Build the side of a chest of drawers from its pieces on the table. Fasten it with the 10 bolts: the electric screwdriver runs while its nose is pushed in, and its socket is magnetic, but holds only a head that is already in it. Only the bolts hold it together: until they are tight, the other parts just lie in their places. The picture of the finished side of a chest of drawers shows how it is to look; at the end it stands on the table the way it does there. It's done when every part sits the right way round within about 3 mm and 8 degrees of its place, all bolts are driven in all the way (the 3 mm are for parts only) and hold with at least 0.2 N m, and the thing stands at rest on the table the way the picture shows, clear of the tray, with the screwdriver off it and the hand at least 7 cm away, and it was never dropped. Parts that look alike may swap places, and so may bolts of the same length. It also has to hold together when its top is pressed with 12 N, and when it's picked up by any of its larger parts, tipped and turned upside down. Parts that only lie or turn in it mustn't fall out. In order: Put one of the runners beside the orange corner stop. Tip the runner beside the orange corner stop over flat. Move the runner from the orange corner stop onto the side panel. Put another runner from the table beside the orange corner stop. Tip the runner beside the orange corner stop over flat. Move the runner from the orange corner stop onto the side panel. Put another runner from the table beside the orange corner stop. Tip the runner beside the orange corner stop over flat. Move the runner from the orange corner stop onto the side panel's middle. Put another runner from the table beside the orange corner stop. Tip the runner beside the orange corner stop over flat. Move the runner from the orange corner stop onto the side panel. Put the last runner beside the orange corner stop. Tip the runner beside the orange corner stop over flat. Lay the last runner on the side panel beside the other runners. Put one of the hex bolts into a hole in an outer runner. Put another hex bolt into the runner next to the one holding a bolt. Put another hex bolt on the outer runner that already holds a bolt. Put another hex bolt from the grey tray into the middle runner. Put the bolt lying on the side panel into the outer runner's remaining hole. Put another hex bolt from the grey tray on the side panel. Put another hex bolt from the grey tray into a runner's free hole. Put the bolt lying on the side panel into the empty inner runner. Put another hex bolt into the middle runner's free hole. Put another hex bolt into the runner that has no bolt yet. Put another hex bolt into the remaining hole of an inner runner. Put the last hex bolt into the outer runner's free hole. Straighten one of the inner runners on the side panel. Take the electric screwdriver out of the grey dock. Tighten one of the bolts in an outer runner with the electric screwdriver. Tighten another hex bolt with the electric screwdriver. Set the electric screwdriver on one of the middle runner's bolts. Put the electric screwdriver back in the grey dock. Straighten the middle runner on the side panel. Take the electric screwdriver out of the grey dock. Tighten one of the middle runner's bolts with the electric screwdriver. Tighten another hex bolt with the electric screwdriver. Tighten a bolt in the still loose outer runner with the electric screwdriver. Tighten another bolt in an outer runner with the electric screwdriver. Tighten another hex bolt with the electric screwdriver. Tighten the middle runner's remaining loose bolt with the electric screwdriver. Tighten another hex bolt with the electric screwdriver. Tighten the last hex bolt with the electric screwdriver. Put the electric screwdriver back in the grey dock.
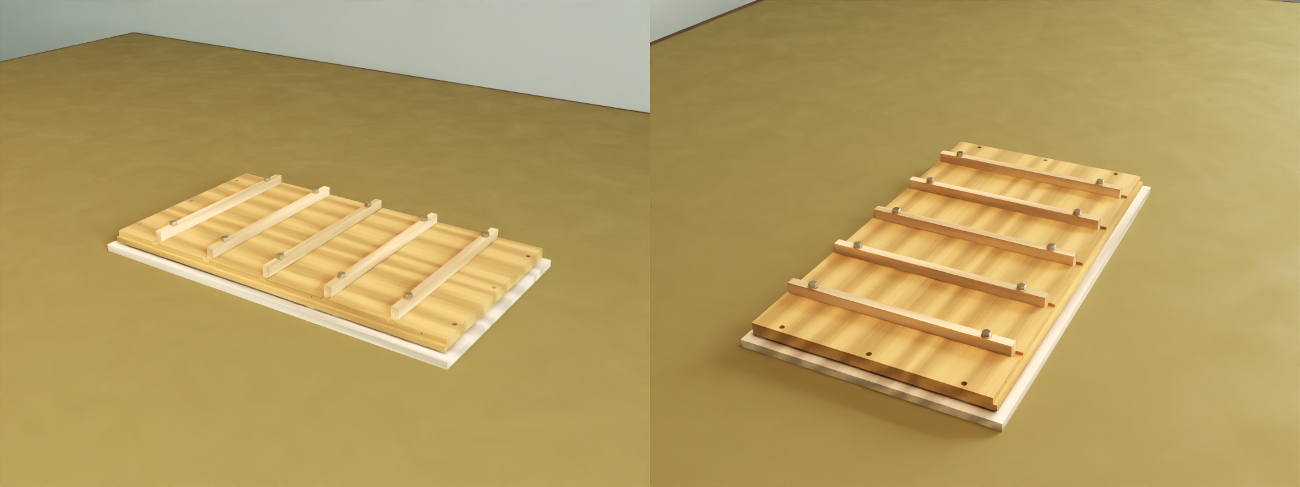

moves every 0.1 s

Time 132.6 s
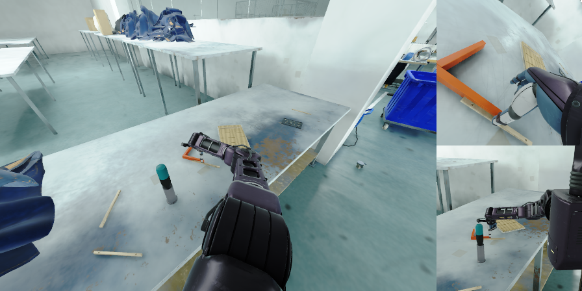C540 R482647405500600500532500595053t512496604i513585605m505536562r492534555l482533550e523591336 E430539

R506494491t500498500
R507495489500500501500t501499500i500497500e517488502
R505498487502500504500t501505498i500490494
R503501486503501508500t501511492i500488489
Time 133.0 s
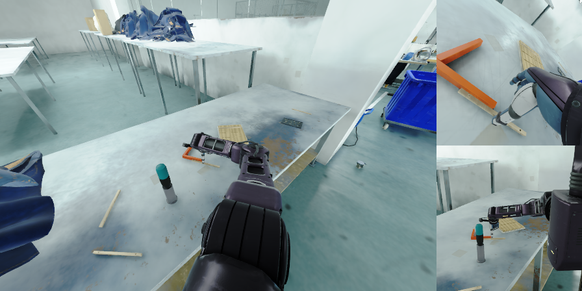C540 R484645401497600501532500595048t513497604i512579605m505536562r492534555l482533550e530587336 E430539

R501504485503502510500t500512487i500489487
R500505485503503510500t500509488i501491491
R499504487503502509500t500509493i501490496
R499502490503502508500t500511497i501490499
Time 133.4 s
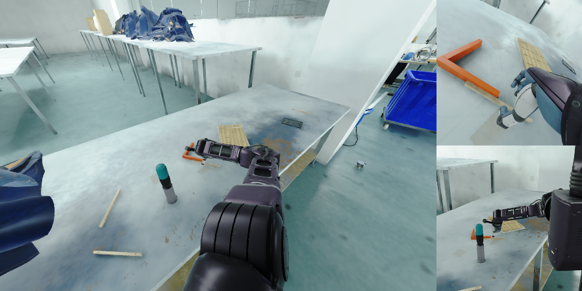C540 R484647396484598506535500594026t513511591i513565591m505536562r492534555l482533550e538588332 E430539

R500501494502501505500t501512499i501488500
Rt501509500i500495500
Ri501495500
Rt500504500
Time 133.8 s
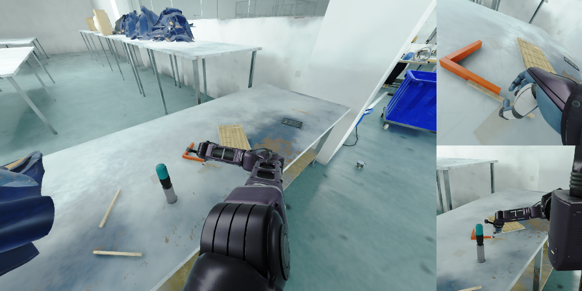C540 R484647394479597508536500593010t514523590i514555591m505536562r492534555l482533550e540590331 E430539

Rt500497499i501494498
Rt501506496i502488494m500500498r500500498l500501498
Rt502514493i503484491m500500497l500500498
Rt502516493i503487493r500500497l501500498
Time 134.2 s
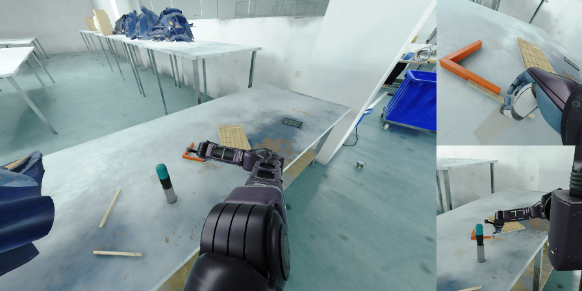C540 R484647394479598508536500593000t515530587i517542586m506536560r492534554l482533548e540590331 E430539

Rt500496504i498511506m500500502r500500502l500500501
Rt499494504m500500502r500500502
hold
Rm500500501r500500501l500500501
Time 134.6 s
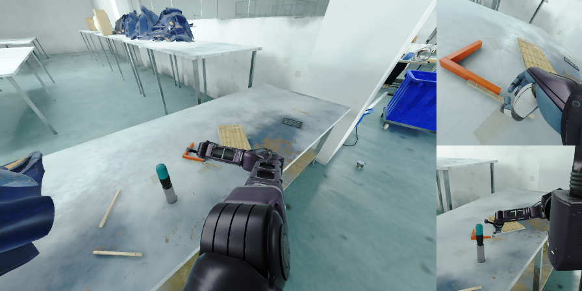C540 R484647394479598508536500593003t515528590i515551591m506536561r492534555l482533549e540590331 E430539

Rl500500501
hold
R499502499i500499500
R499506499501500500500e497501500
R499509499502500499500
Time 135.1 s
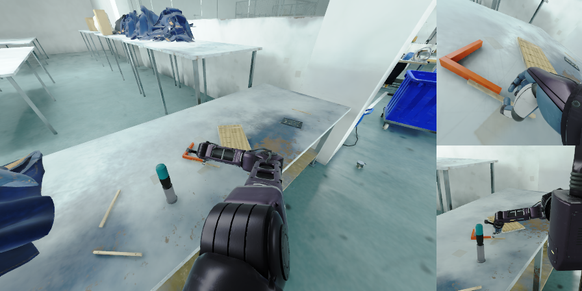C540 R484648394479597508536500593006t514526590i515552592m506536562r492534555l482533550e539590331 E430539

R499511499503500499500
R499511499
R499510499
R499507499
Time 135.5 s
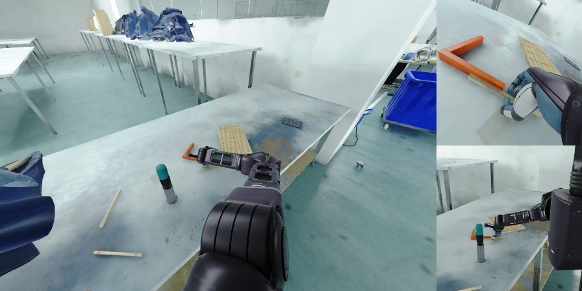C540 R483653394480597510536497593006t514526590i515552592m506536562r492534555l482533550e538593330 E430539

R500505499
R499503499
hold
hold
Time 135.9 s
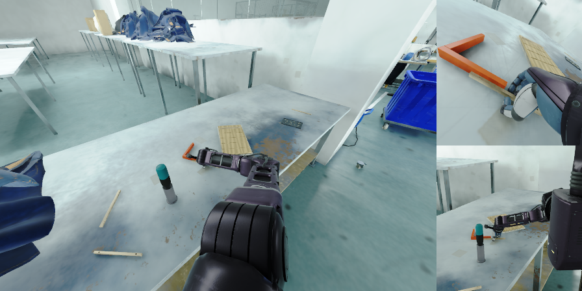C540 R483655395480597511536497593005t514526590i515552592m506536562r492534555l482533550e537594330 E430539

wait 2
Rt501500501
R500500500
R500497499
R500496499t501500501
hold
Rt499500500
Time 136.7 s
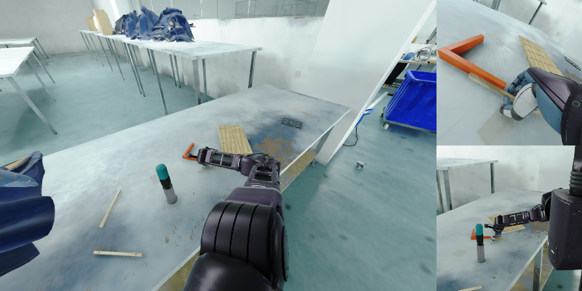C540 R483654394480597510536497593005t515526591i515552592m506536562r492534555l482533550e538594330 E430539

Rt499505500i500495500
hold
Ri501495500
Rt501503500i501495500
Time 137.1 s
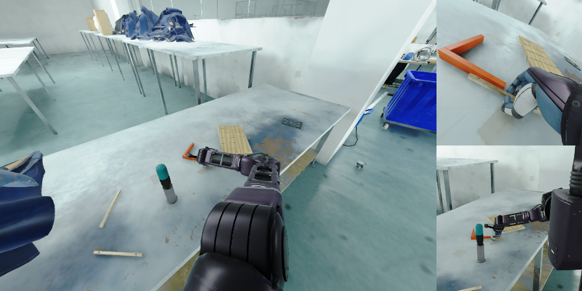C540 R483654394480597511536497593000t514530591i515548592m506536562r492534555l482533550e538594330 E430539

Rt500498499
Rt500501498i500498498r500500499
Rt500503497i500497497m500500498r500500498l500500498
Rt501504498i500498498m500500497r500500497
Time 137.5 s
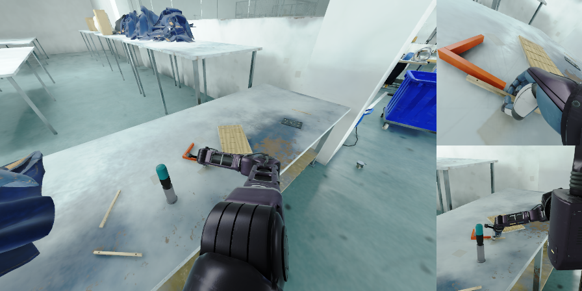C540 R483654394480597511536497593000t514530590i516546591m506536562r492534555l482533549e538594330 E430539

Rt501505499i501497499l501500498
Rm500500497r500500498l501500498
Rr500500498
Ri500496498m500500497r500500498l500500498
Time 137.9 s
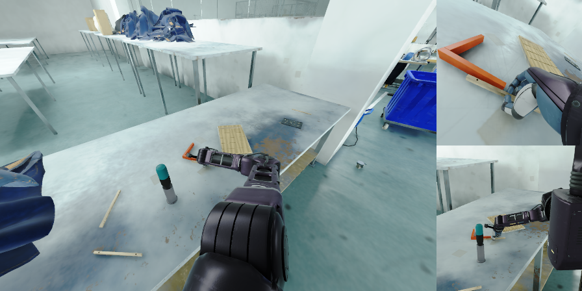C540 R483654394480597511536497593000t515531591i516546592m506536558r492534552l483533547e538594330 E430539

Rr500501498
Rl500501499
Rm500501499l500501499
Rr500501499
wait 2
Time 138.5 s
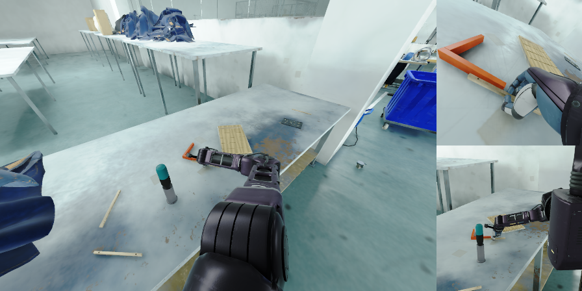C540 R483654394480597511536497593000t515531591i516546592m506537555r492535549l482534545e538594330 E430539

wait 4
R499499499
R498497499
R498493498
R498486498
R499479499
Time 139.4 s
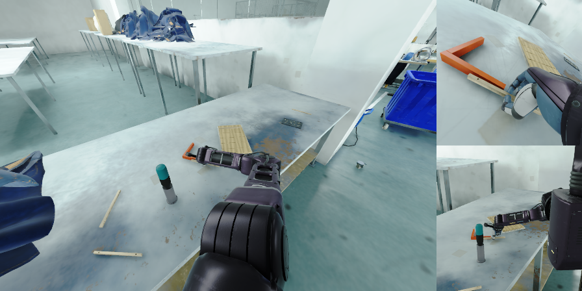C540 R483651394480597511536497593000t515531591i516546592m506537555r492535549l482534545e538592330 E430539

R500474500e506484506
R501472499
R500474499
R499478499
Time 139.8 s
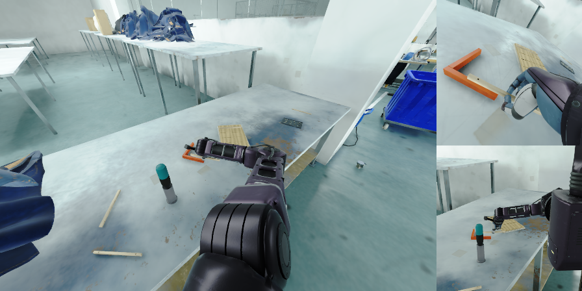C540 R483641394480597511536497593000t515531591i516546592m506537555r492535549l482534545e541586332 E430539

R498486500t500503498
R499494499
hold
R500500499
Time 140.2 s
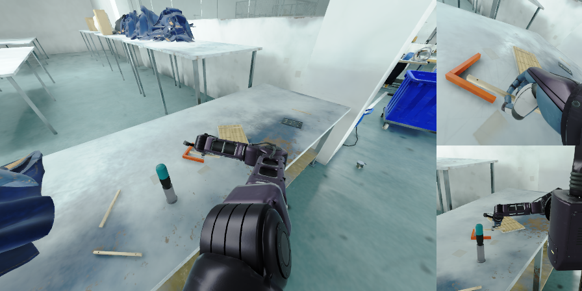C540 R483636394480597511536497593000t514531590i516546592m506537555r492535549l482534545e541585332 E430539

hold
hold
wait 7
Rt501503499
hold
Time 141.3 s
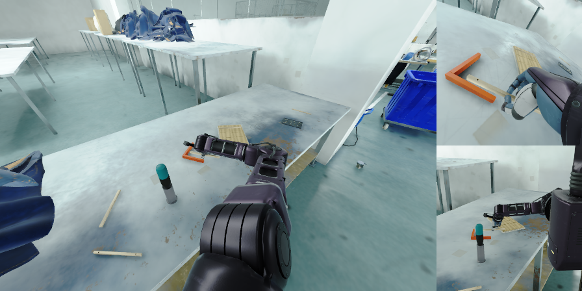C540 R483636394480597511536497593000t514531590i516546592m506537555r492535549l482534545e541585332 E430539

hold
hold
hold
hold
B499498500
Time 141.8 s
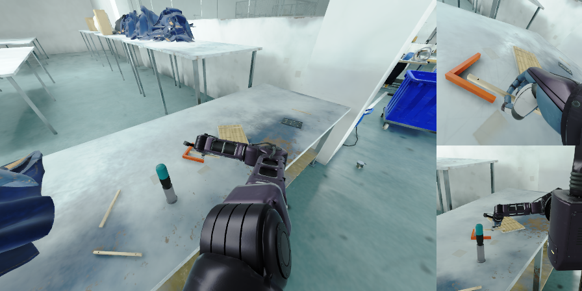C540 R483636394480597511536497593000t515531590i516546592m506537555r492535549l482534545e541585332 E430539

B495492500
B490483500
B486475501
B481467501
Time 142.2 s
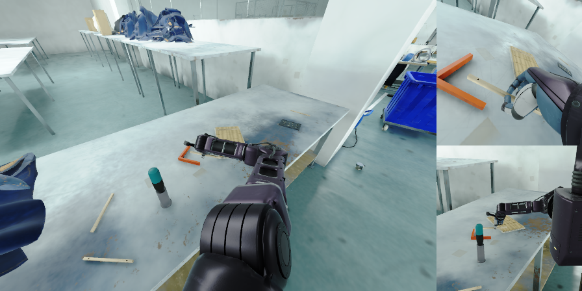C540 R483636395480597511536497593000t515531590i516546592m506537555r492535549l482534545e542585333 E430539

B477460501
B474454501
B472449501
B469446501
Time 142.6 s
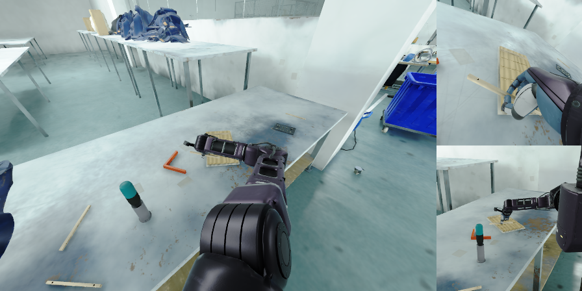C540 R483636395480597511536497593000t515531590i516546592m506537555r492535549l482534545e539585330 E430539

B468445501
B469444501
B469445501
B470447501
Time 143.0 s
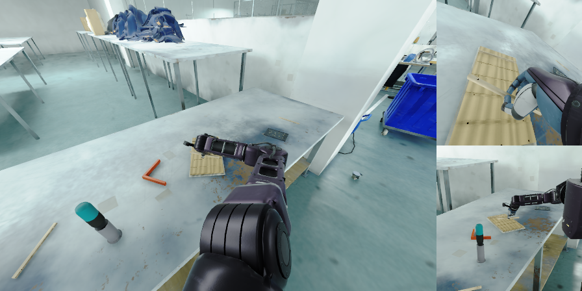C540 R483636394480597511536497593000t515531590i516546592m506537555r492535549l482534545e541585332 E430539

B472451501
B475456501
Ri501496497 B479463501
B483470501
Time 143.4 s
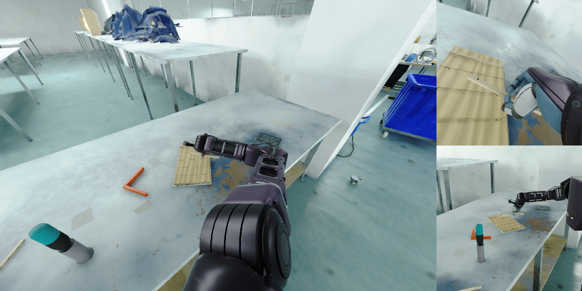C540 R482636394480597510536497593000t515531590i516545592m506537555r492535549l482534545e541585331 E430539

B487478500
B492487500
hold
hold
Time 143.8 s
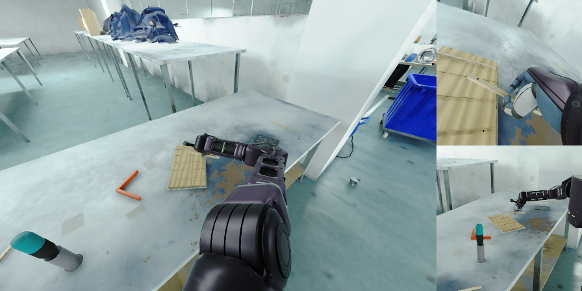C540 R482636394480597510536497593000t515530591i516545591m506537555r492535549l482534545e541585332 E430539

hold
hold
hold
hold
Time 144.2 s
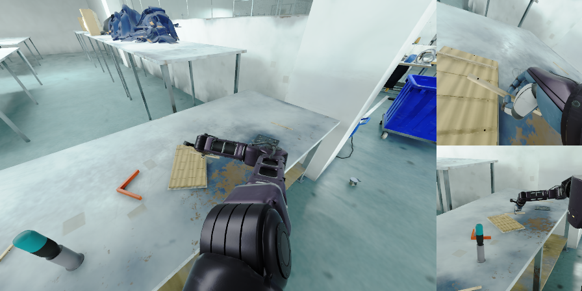C540 R483636394480597510536497593000t515530591i516545591m506537555r492535549l482534545e541585332 E430539

hold
hold
hold
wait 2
R498499500
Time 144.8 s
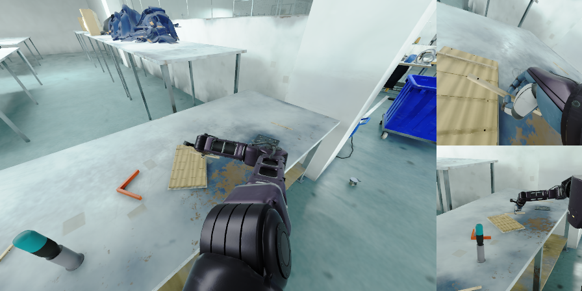C540 R483636394480597510536497593000t515530591i516545591m506537555r492535549l482534545e541585332 E430539

R491500503499497500500
R482502507497493500500
R474502511496490500500
R470501514495488500500
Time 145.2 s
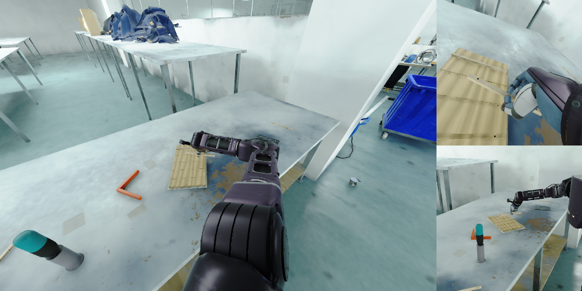C540 R476637397480598505528501596000t515530591i516545591m506537555r492535549l482534545e536583335 E430539

R467502515494487500500
R466504514494487499500
R470506511495489500500
R476507509497491500500
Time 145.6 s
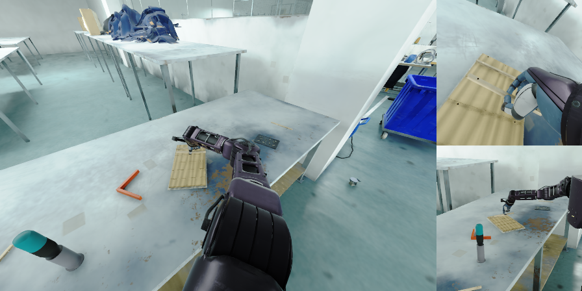C540 R463639403481598492509510599000t515530591i516545591m506537555r492535549l482534545e522586338 E430539

R486508505499494500500
R493509501
R498506499500499500500
hold
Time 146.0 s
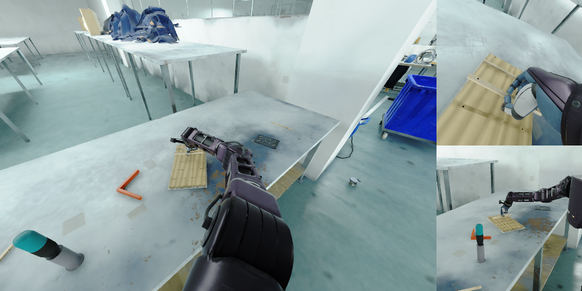C540 R460643404481598490505511599000t515530591i516545591m506537555r492535549l482534545e516589337 E430539

hold
hold
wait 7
Ri500496498
hold
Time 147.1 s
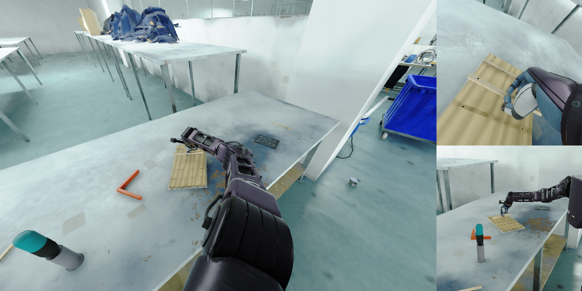C540 R460643404481598491505511599000t515530591i516545591m506537555r492535549l482534545e516589337 E430539

hold
hold
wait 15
R500501498
R499506497500501499500
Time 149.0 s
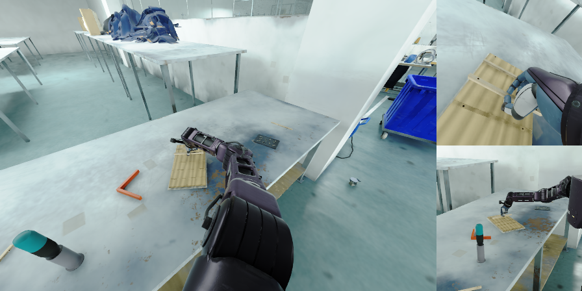C540 R460643404481598491505511599000t515530591i516545591m506537555r492535549l482534545e516590337 E430539

R499509497
R499510497500501499500
R500508498500501499500
R500506500
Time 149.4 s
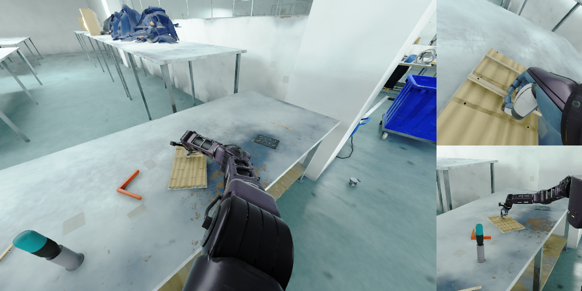C540 R460647403483598491507511599000t515530591i516545591m506537555r492535549l482534545e515592337 E430539

R500503501
R500502503
R499501504
R499501504
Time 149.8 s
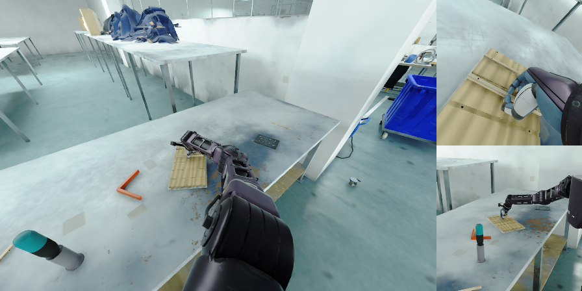C540 R459648405483598490507511599000t515530591i516545591m506537555r492535549l482534545e512592336 E430539

R499500504t500504498
R500500504
R500500504500499500500
R500500503
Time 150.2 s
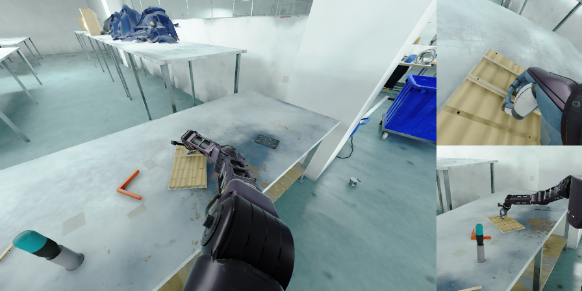C540 R459649407483598490507511599000t514531590i516545591m506537555r492535549l482534545e510592336 E430539

R500500502
R500500501
R500500500
hold
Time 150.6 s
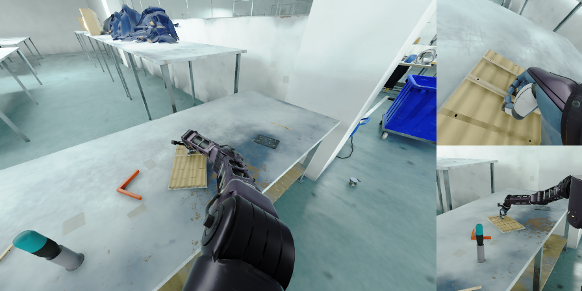C540 R459649408483598490506511599000t514531590i516546592m506537555r492535549l482534545e508592336 E430539

R500499499500499500500i501496498
hold
hold
hold
